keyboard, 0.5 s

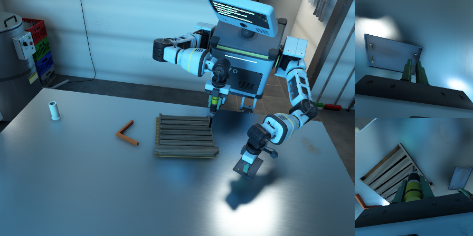R 237 752 1052, 0 100 0, 93 0 -36, 32. L 380 899 782, 0 100 0, -58 0 -81, 11. Base. Camera 937, 5 63 78, 100 -7 0

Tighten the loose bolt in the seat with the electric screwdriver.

R> d1 f3 s2 x18
